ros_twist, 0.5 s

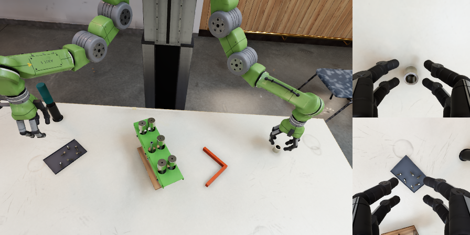R 495 -436 953, 0 0 -100, -99 -15 0, 42, tips 18 -29 146, 18 29 147, -18 29 147, -18 -29 147. L 391 552 803, 0 0 -100, 50 86 0, 42, tips 18 29 147, 18 -29 147, -18 -29 146, -18 29 147. Base. Camera 970 25 1591, -66 4 -75, -2 100 7

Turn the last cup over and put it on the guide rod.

right_twist: {linear: {x: 0.000, y: 0.000, z: 0.000}, angular: {x: 0.00, y: 0.00, z: 0.00}}
right_gripper: {position: 0.042}
right_thumb: {thumb_x: 0.000, thumb_y: 0.000, thumb_z: 0.000}
right_index: {index_x: 0.000, index_y: 0.000, index_z: 0.000}
right_middle: {middle_x: 0.000, middle_y: 0.000, middle_z: 0.000}
right_ring: {ring_x: 0.000, ring_y: 0.000, ring_z: 0.000}
left_twist: {linear: {x: 0.000, y: 0.000, z: -0.032}, angular: {x: 0.00, y: 0.00, z: 0.00}}
left_gripper: {position: 0.027}
left_thumb: {thumb_x: 0.000, thumb_y: -0.020, thumb_z: -0.001}
left_index: {index_x: 0.000, index_y: 0.019, index_z: -0.002}
left_middle: {middle_x: 0.000, middle_y: 0.018, middle_z: -0.001}
left_ring: {ring_x: 0.000, ring_y: -0.020, ring_z: -0.001}
cmd_vel: {linear: {x: 0.000, y: 0.000}, angular: {z: 0.000}}
